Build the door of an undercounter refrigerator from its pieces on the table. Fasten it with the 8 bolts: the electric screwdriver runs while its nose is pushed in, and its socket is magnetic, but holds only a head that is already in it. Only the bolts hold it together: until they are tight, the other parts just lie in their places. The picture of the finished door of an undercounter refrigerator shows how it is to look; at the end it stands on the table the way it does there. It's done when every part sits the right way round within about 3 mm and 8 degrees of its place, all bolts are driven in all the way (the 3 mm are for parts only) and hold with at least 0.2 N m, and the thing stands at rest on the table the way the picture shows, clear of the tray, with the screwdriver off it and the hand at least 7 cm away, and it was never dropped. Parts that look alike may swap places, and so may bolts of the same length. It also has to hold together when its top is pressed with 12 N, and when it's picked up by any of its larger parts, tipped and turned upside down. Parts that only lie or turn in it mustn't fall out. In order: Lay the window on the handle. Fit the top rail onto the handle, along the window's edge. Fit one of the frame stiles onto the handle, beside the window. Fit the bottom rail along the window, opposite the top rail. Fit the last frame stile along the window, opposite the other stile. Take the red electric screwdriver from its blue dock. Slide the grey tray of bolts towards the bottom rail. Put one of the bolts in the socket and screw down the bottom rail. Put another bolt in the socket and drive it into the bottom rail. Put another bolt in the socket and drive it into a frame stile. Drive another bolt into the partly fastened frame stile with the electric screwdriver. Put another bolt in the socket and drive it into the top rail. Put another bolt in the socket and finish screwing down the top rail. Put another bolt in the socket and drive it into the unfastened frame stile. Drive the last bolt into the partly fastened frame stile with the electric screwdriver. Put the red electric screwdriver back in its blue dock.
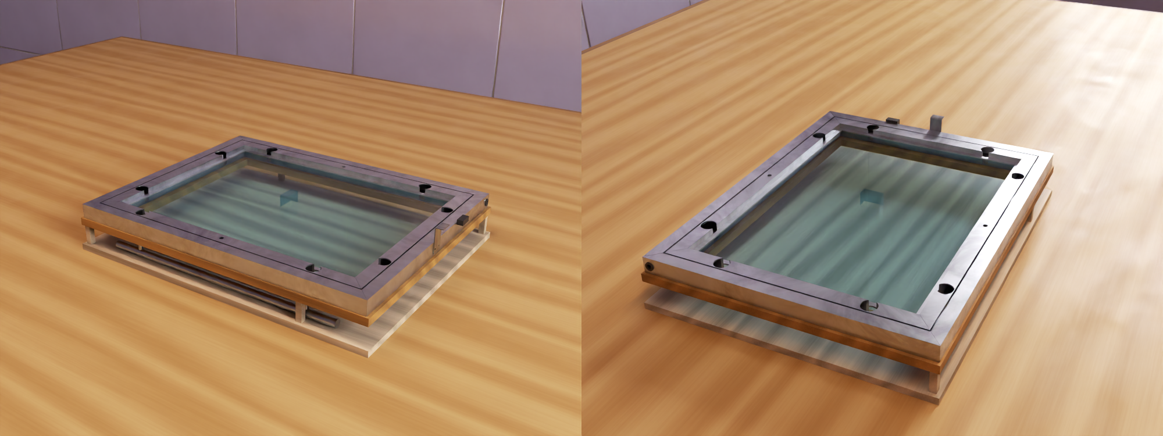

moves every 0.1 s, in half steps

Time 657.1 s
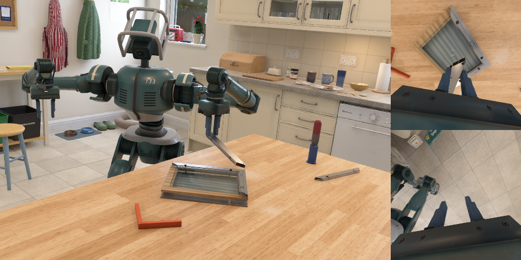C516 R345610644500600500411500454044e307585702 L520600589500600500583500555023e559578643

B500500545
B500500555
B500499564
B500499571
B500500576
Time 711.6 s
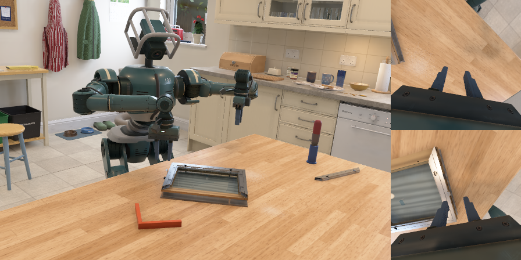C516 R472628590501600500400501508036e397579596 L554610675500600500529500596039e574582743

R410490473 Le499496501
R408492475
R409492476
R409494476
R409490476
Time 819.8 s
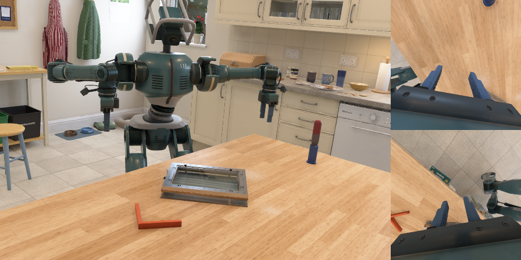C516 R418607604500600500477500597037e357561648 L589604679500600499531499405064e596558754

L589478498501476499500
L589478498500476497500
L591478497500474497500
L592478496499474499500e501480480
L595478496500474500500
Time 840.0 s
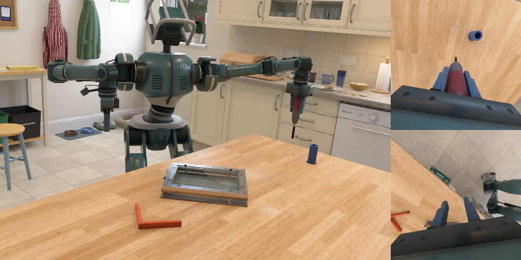C516 R418607604500600500477500597037e357561648 L616591669501600499577499436035e596549740

L404488473
L403490471
L403496469
L400496468501500501500
L401492470e492476467
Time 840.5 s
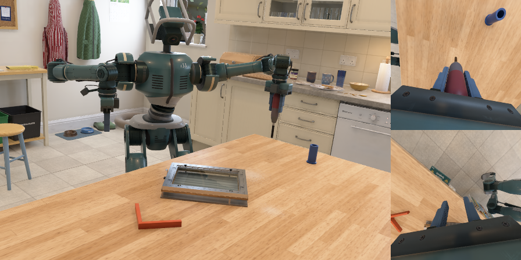C516 R418607604500600500477500597037e357561648 L590590661500600500577500436035e596546736

L412492473
L428492479
L448496487
L469498492
L486498496
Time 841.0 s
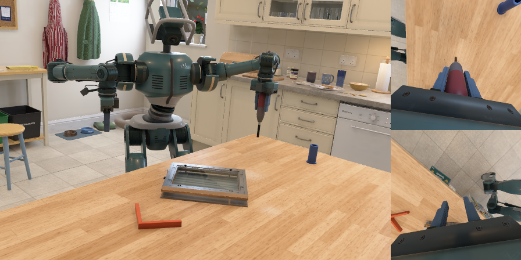C516 R418607604500600500477500597037e357561648 L575589657500600500577500436035e594542730

L496498498
hold
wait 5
B501498501
B503494506
B505488512
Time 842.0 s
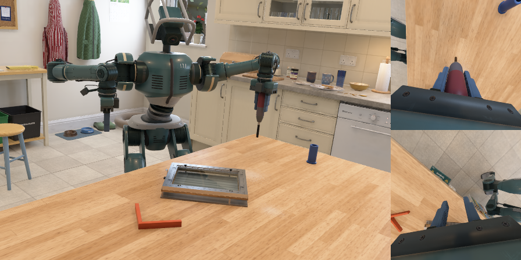C516 R418606603500600500477500597037e357561647 L575589657500600500577500436035e593542729

B508481518
B511475523
B513470528
B515467531
B515465532
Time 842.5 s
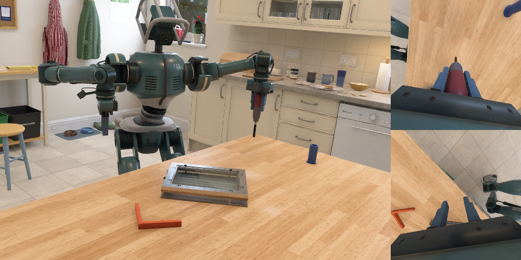C516 R419607590500600500468500595037e355561628 L571589658500600500582500443035e582542731

B516465533
B515466532
B514469530
B512472526
B511477522
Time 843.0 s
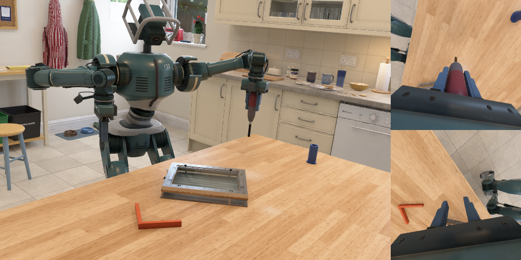C516 R422607573500600500458500591037e354561604 L565589657500600500588500453035e568542731

B508482517
B505489511
B502495505
B501496504
B501492507
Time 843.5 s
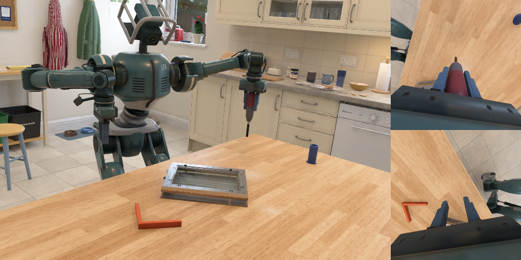C516 R424607567500600500454500589037e354561595 L563589657500600500590500456035e564542731

B502484514
B503478519
B505473524
B506469527
B506465530
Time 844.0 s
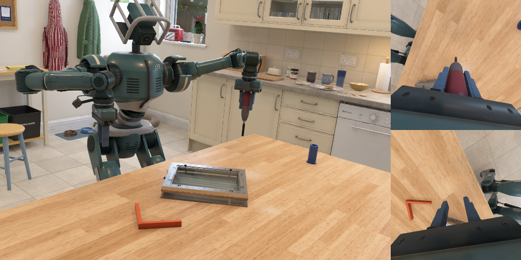C516 R425607559500600500448500585037e353561582 L558589658500600500593500463035e553542732

B506464531
B506464532
B506465531
B506468529
B505472525
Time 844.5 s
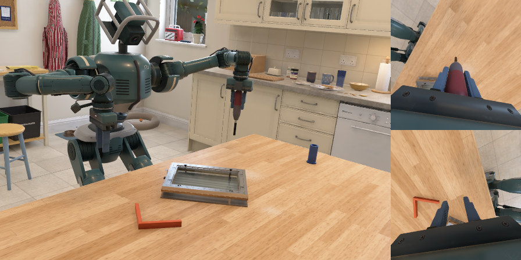C516 R427607545500600500439500579037e354561560 L548589659500600500596500474035e535542733

B504476521
B503481516
B502488511
B501494505
B500496504
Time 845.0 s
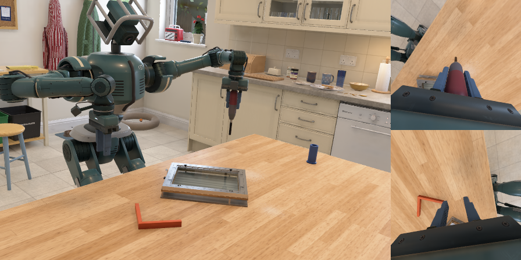C516 R429607539500600500435500576037e355561550 L544589659500600500598500479035e527542732

B499493506
B499486512
B498479518
B498474524
B498470527
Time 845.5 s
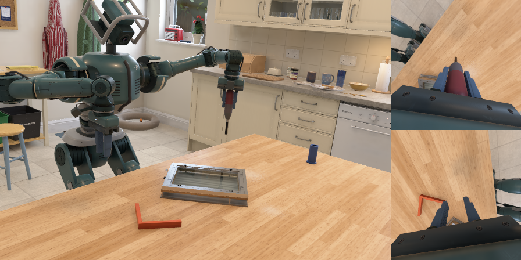C516 R430607535500600500431500572037e356561543 L539589661500600500599500484035e518542732

B498466530
B497464531
B497464532
B497465531
B498467529
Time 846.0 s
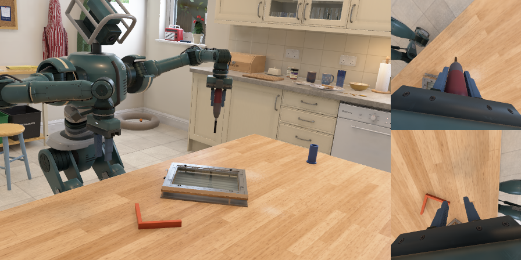C516 R433607526500600500423500564037e358561525 L526589663500600500600500495035e497542732

B498470526
B498474523
B498480519
B499486513
B499493507
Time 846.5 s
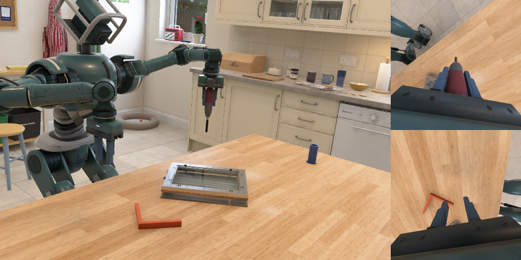C516 R435607520500600500418500558037e360561513 L517589664500600500600500503035e483542730

B499496503
B498494505
B496488511
B493480519
B491474524
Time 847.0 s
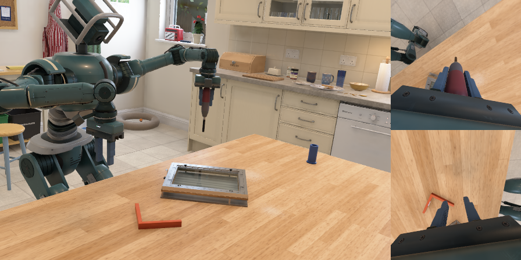C516 R435607518500600500416500555037e361561508 L513589665500600500600500506035e477542730

B490469528
B489467531
B489465533
B488464534
B489465533
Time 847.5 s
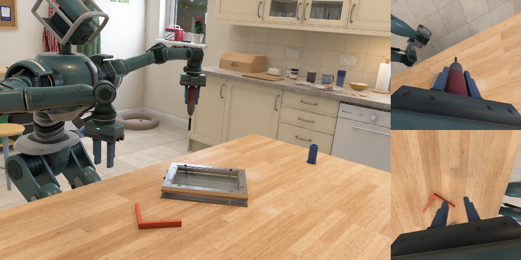C516 R436607512500600500411500545037e363561494 L496589667500600500598500518035e453542727

B489467531
B490471528
B492476523
B494482518
B496488512
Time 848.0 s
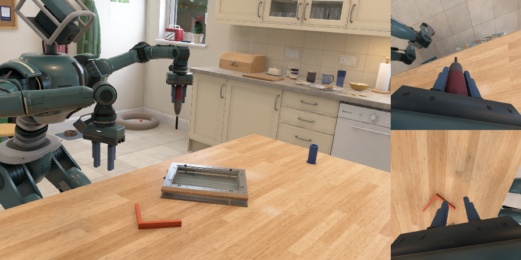C516 R437607508500600500407500536037e367561483 L483589667500600500596500527035e434542723

B498494505
B498496504
B494492509
B489484518
B484476525
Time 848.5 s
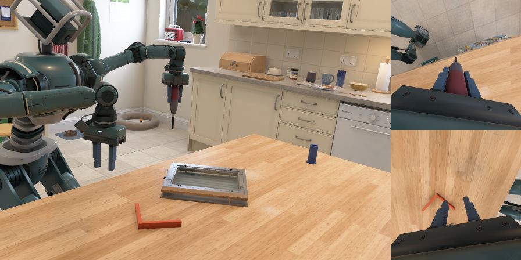C516 R437607507500600500406500533037e368561480 L477589668500600500595500530035e426542722

B481470530
B479467534
B478465537
B477465537
B478466535
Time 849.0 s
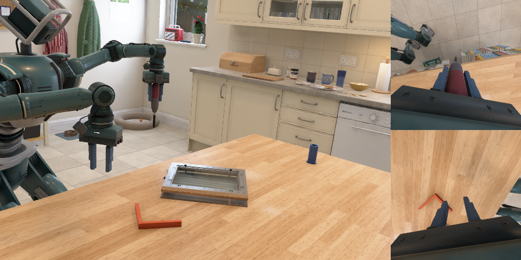C516 R435607504500600500402500521037e370561468 L455589669500600500591500542035e397542716

B480470532
B483474528
B487480522
B492487514
B496494506
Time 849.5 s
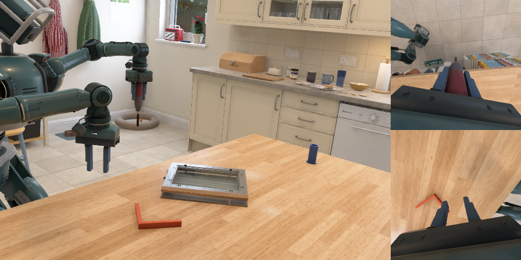C516 R434607502500600500401500512037e372561460 L438589668500600500587500550035e377542710

B496496505
B490491513
B481482524
B474474532
B469469538
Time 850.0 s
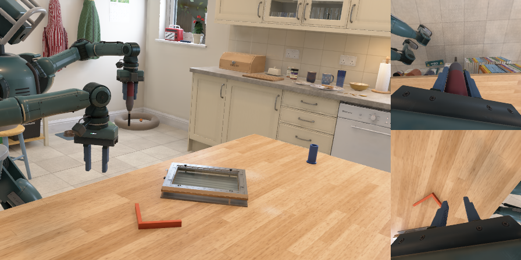C516 R432607502500600500400500506037e373561456 L426589668500600500583500555035e362542706

B466466542
B466466543
B468467542
B472471537
B477477530
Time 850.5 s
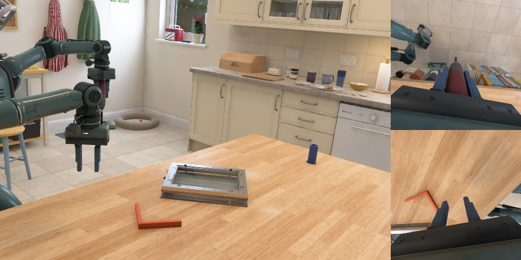C516 R427607501500600500400500491037e375561447 L396589664500600500574500567035e327542692

B484484521
B492492510
hold
hold
hold
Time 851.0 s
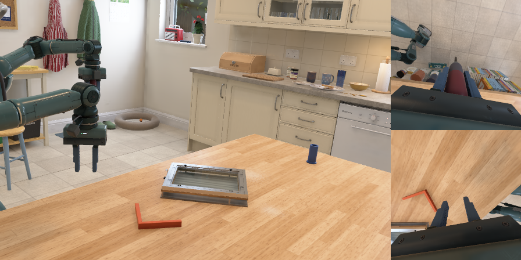C516 R426607501500600500401500487037e376561445 L389589663500600500571500570035e319542688

hold
hold
hold
hold
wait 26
R500500497500498500473
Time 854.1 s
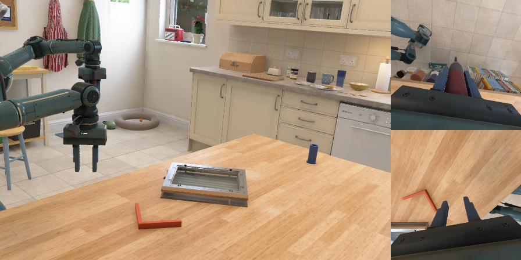C516 R426607501500600500401500487036e376561445 L389589663500600500571500570035e319542688

R504504489499496499500
R508508476497490497500
R512512460496482496500
R518514444496474493500
R518518433495468491500
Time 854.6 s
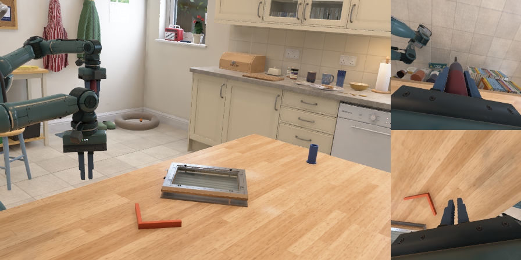C516 R429609491505600498404504471009e373562442 L389589663500600500571500570035e319542688

R519518427493466493500
R520518426492464491500
R520518426494464490500
R520518426494464490500
R520518426494464490500
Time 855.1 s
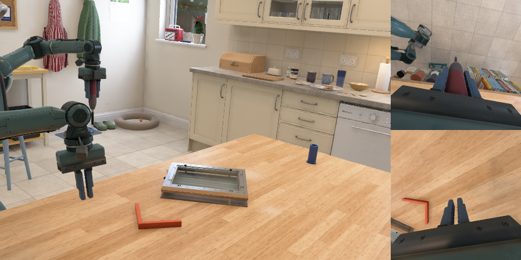C516 R434614472514599494419508442009e363563436 L389589663500600500571500570035e319542688

R520518426492464491500
R519520425492464491500
R519520425494466490500
R517520423494466490500
R520520423494464490500
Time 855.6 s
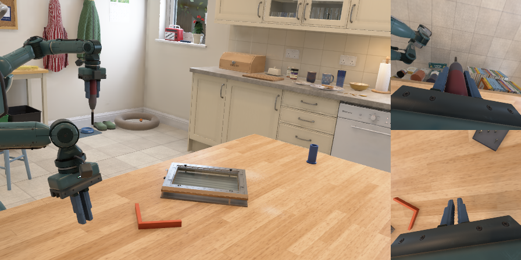C516 R439620452524597495443510419009e355564432 L389589663500600500571500570035e319542688

R520520426494464490500
R519520427492464491500
R517520429492464491500
R518520430494464490500
R517518432494464490500
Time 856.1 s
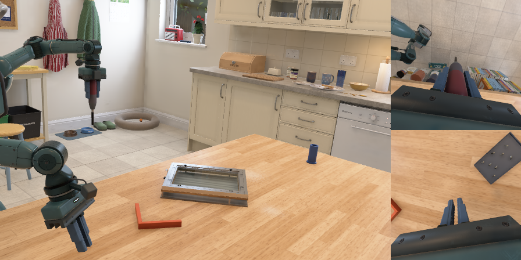C516 R444625433534594498473508404009e351565431 L389589663500600500571500570035e319542688

R520518432494464490500
R518518430492464491500
R517520429492464491500
R517522429494464490500
R517524432494466490500
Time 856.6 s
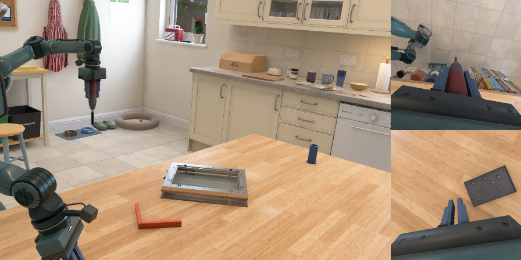C516 R449630414541591505505503400009e354566432 L389589663500600500571500570035e319542688

R516532440493470493500
R514546461495478494500e541514519
R508552479496488496500
R502540490
R497528497
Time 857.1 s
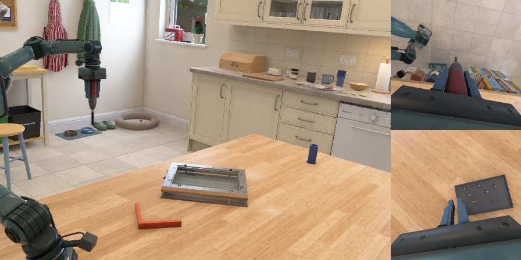C516 R451641407543590508519500402009e363570436 L389589663500600500571500570035e319542688

R500512500
hold
R500500500
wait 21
R500502500
R501506499
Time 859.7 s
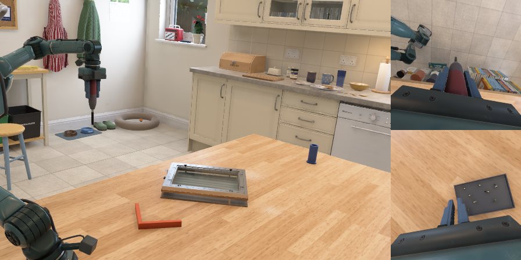C516 R451642407543590508518499402009e363571436 L389589663500600500571500570035e319542688

R501508499
R500508500
R499508499
R500512497500498500500
R500512497
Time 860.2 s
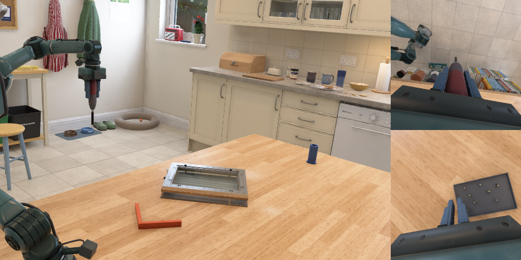C516 R451644406543590508519499402009e365572437 L389589663500600500571500570035e319542688

R500512500
R500510500
R500510500
R500510500
R499510499
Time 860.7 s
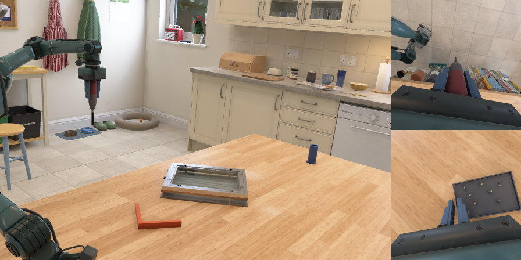C516 R451647406543590508519499402009e366574438 L389589663500600500571500570035e319542688

R500512497
R501512499
R501512501
R500508500
R497506500
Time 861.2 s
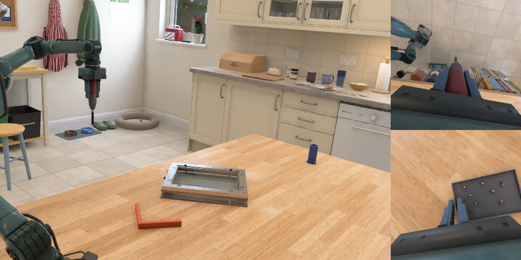C516 R451650406543590508519499402009e367576439 L389589663500600500571500570035e319542688

R499506501
R500508500
R500508500
R500500500
hold
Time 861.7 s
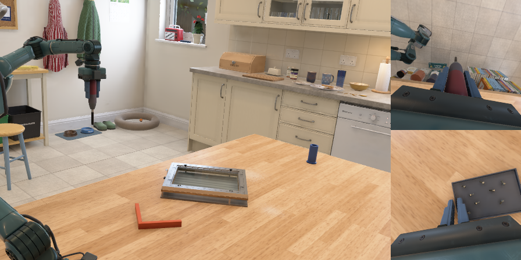C516 R451651406543590508519499402009e367576439 L389589663500600500571500570035e319542688

hold
hold
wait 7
R499498501500500500491
hold
hold
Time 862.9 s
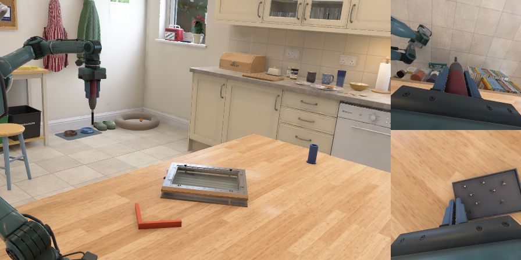C516 R451650406543590508519499402003e367575439 L389589663500600500571500570035e319542688

hold
hold
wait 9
R499500508
R496500520
R492500539
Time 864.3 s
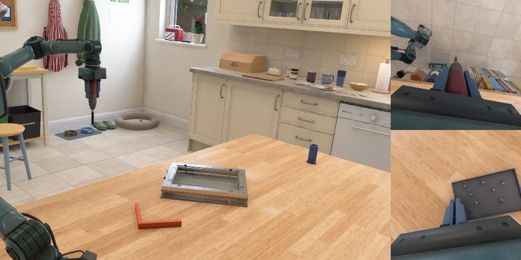C516 R450650407544590506519498402003e365574438 L389589662500600500571500570035e319542688

R491500556
R490498567
R490496567
R490496565
R492498558
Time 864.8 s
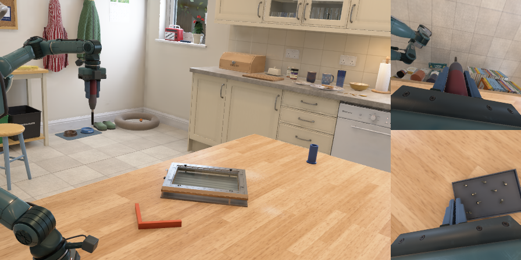C516 R448650421543590507519499402003e358570434 L389589663500600500571500570035e319542688

R492498558
R492500560
R490500565
R489498563
R487498567
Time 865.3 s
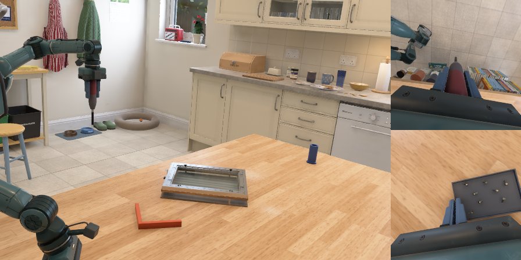C516 R445651433543590507518498402003e354568432 L389589662500600500571500570035e319542688

R489500566
R491498562
R490498565
R490498565
R490498565
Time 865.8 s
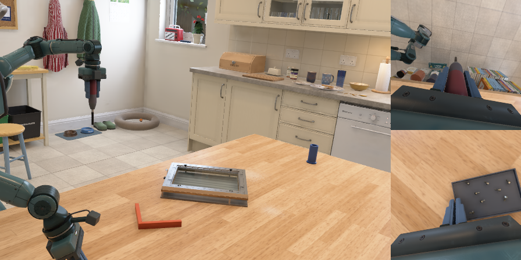C516 R443651446544590506518498402003e352568431 L389589663500600500571500570035e319542688

R490498565
R490498565
R490500567
R490500567
R490498567
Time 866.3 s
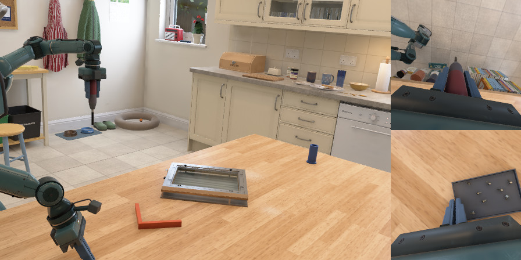C516 R440651459544590506518498402003e353568432 L389589662500600500571500570035e319542688

R490498570
R490500567
R489500569
R489500569
R489498566
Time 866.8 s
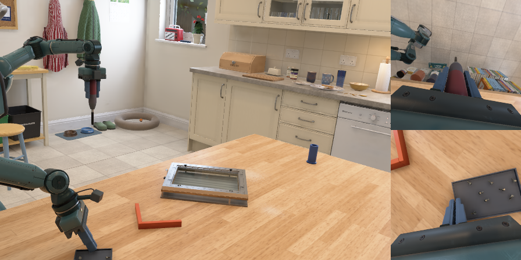C516 R438651474543590507519499402003e357570433 L389589663500600500571500570035e319542688

R489498557e522500510
R491498559
R492498558
R491498556
R490496555
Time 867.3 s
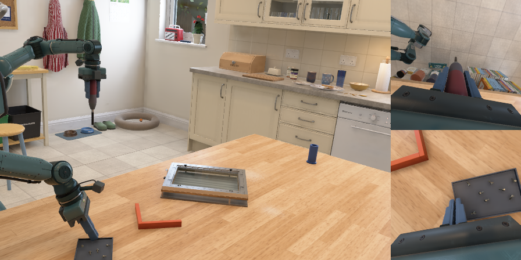C516 R436651487543590507519499402003e362570436 L389589663500600500571500570035e319542688

R492496555
R492496555
R489496560
R488498564
R488498564e531504520
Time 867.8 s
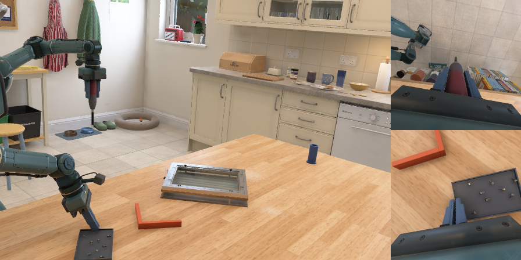C516 R434651499544590506518497402003e368573439 L389589663500600500571500570035e319542688

R488498564
R484496570
R485496564
R488496564
R488496564
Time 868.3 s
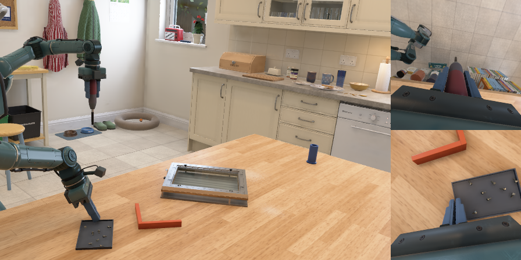C516 R431651512544590506518498402003e375575445 L389589662500600500571500570035e319542688

R486496569
R486496566
R489498563
R488498564
R487500567
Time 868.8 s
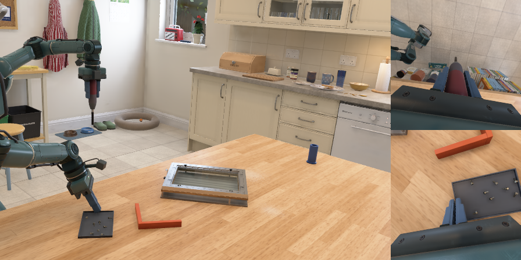C516 R429651526543590506518498402003e383578453 L389589662500600500571500570035e319542688

R488500564e532508542
R488500564
R489500557
R488500553
R487500554
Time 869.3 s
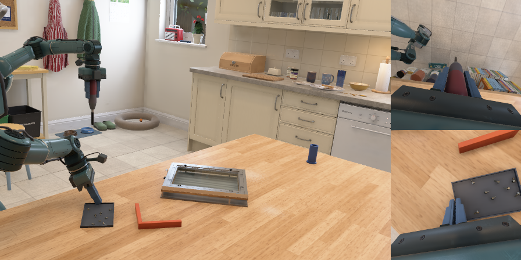C516 R426651540543590507519499402003e390581463 L389589663500600500571500570035e319542688

R488500556
R488498556
R487498554
R489498547e516502539
R492498539
